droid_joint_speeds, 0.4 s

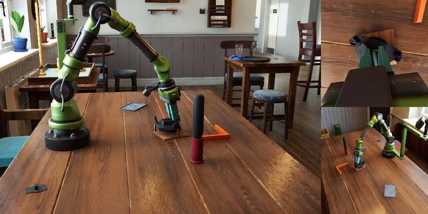R joints 4 23 13 114 -14 35 -15, 427 62 79, 23 7 -97, 30 -95 0, 20. Camera 201 -1313 489, 12 96 -26, 99 -12 0

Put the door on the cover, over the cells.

[0.02, -0.06, 0.02, -0.02, 0.00, 0.09, -0.05, 0.79]
